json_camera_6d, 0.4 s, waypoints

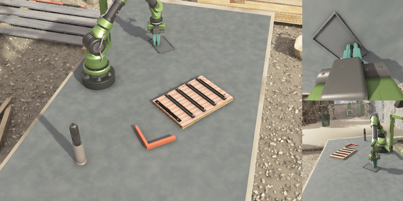R 30 -330 2169, 2 75 66, -100 -1 4, 10. Camera 1203, -2 -75 -66
{"arm": {"position": [0.030, -0.330, 2.169], "rotation": [-0.036, 0.658, -0.752, -0.999, -0.010, 0.039], "gripper": 0.010}}

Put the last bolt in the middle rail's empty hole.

{"arm": {"position": [0.031, -0.343, 2.150], "rotation": [-0.036, 0.657, -0.753, -0.999, -0.011, 0.038], "gripper": 0.010}}
